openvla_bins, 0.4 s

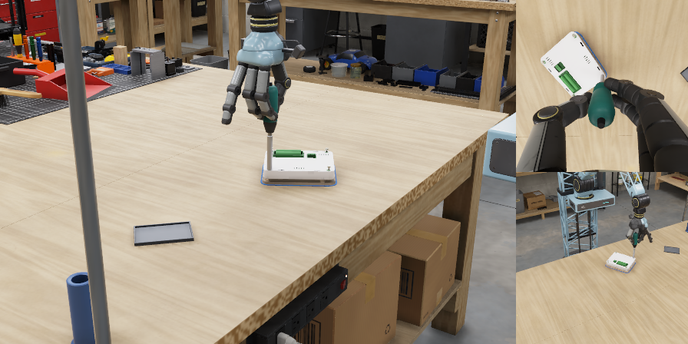R 19 -143 1529, 3 93 36, -65 29 -70, 22, tips 0 -24 174, 30 12 177, 0 21 177, -30 99 175. Camera 602, -1 -93 -36

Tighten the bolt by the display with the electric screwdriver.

128 128 128 128 128 128 12 128 128 128 128 128 128 128 128 128 128 128 128
